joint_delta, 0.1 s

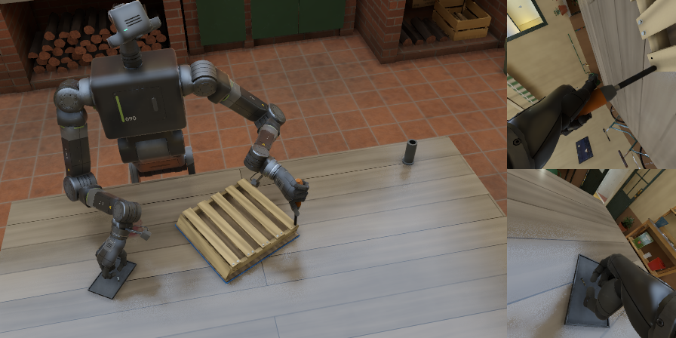R joints 18 10 -36 100 -22 -101 76, 446 -160 20, 4 -4 -100, 67 -74 5, 2, tips 17 34 106, 18 59 108, 7 44 74, -10 40 66, -21 39 60. L joints -8 45 1 123 -19 -73 -14, 401 516 193, 12 93 -34, -99 15 7, 0, tips 65 -96 79, 21 -30 71, 6 -28 60, -11 -27 53, -27 -37 66. Torso joints 326. Base. Camera 1530 158 1415, -72 11 -68, 18 98 -4

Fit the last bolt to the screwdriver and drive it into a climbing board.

R500500500500500500500501t501501500i500500500m500500501r500500500l500500500 L497499495496492502501500t500501501i500501496m500497499r500499498l500500498 B500500500
